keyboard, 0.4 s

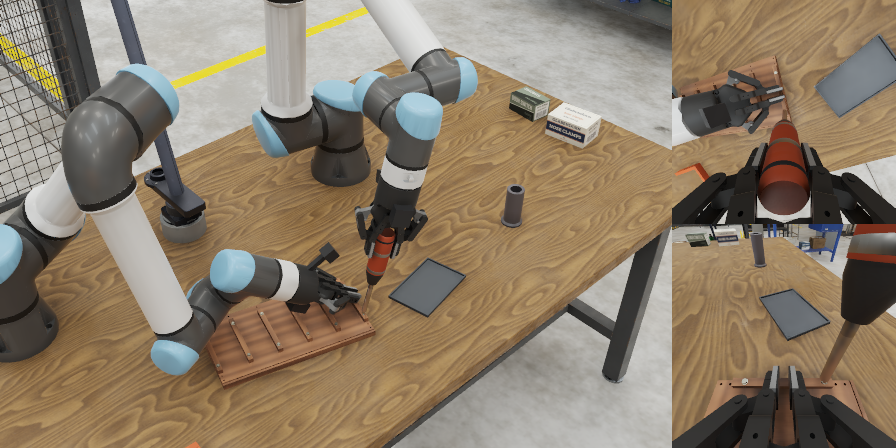R -4 1096 1138, 75 56 35, 42 0 -91, 10. L 62 946 1108, -21 98 -6, 96 22 18, 37. Camera 1140, -2 63 78, 100 2 0

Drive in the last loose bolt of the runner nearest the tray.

L> a2 f3 s1 x37
